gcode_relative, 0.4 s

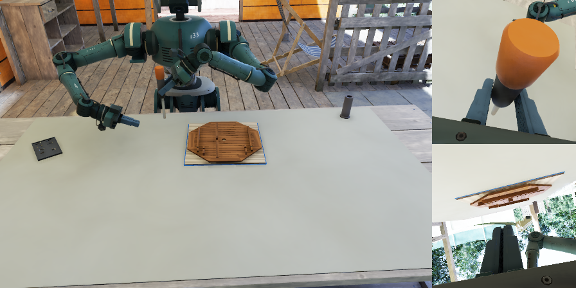R 412 -188 113, 3 93 -37, -100 4 1, 2. L 429 -66 267, 13 -78 -62, -99 -17 1, 29. Base. Camera 1610 95 793, -83 3 -55, 5 100 -1

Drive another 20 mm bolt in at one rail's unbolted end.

T1 G91 G1 X-3.0 Y74.0 Z5.5 A12.1 B-0.8 C-5.7 S0.4
T2 G91 G1 X0.0 Y0.0 Z0.0 A0.0 B0.0 C0.0 S0.1
